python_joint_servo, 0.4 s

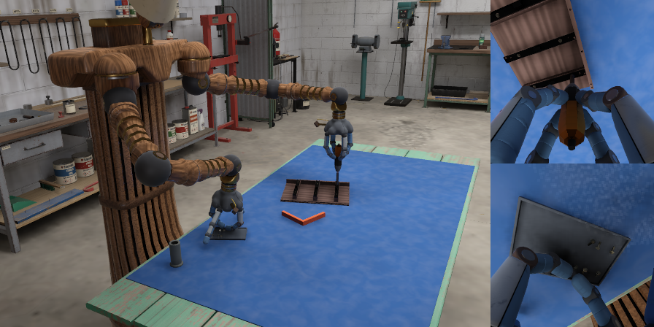R joints 39 75 -117 124 70 -77 -92, 423 -83 12, -14 0 -99, -99 -3 14, 6, tips 0 -13 163, 146 0 158, 0 12 162, -144 0 159. L joints 69 78 -87 92 78 -91 -23, 685 515 178, 3 -2 -100, -70 71 -4, 24, tips 0 21 179, 21 0 178, 0 -23 179, -22 0 178. Torso joints 320. Base. Camera 1338 -1448 866, -48 81 -33, 87 50 -3
right.servo_j([0.683, 1.315, -2.049, 2.163, 1.226, -1.339, -1.607])
right.gripper.move(0.006)
right.move_thumb(0.000, -0.013, 0.163)
right.move_index(0.146, 0.000, 0.158)
right.move_middle(0.000, 0.012, 0.162)
right.move_ring(-0.144, 0.000, 0.159)
left.servo_j([1.208, 1.362, -1.516, 1.601, 1.370, -1.592, -0.409])
left.gripper.move(0.024)
left.move_thumb(0.000, 0.021, 0.179)
left.move_index(0.021, 0.000, 0.178)
left.move_middle(0.000, -0.023, 0.179)
left.move_ring(-0.022, 0.000, 0.178)
torso.move(0.320)
base.move(0.000, 0.000, 0.000)

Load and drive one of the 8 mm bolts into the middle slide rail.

right.servo_j([0.683, 1.303, -2.065, 2.146, 1.218, -1.331, -1.618])
right.move_index(0.145, 0.000, 0.158)
right.move_middle(0.000, 0.013, 0.162)
right.move_ring(-0.146, 0.000, 0.157)
left.servo_j([1.208, 1.359, -1.519, 1.599, 1.366, -1.590, -0.410])
left.gripper.move(0.010)
left.move_thumb(0.003, -0.006, 0.163)
left.move_index(-0.009, 0.001, 0.158)
left.move_middle(-0.001, 0.015, 0.153)
left.move_ring(0.008, 0.000, 0.159)
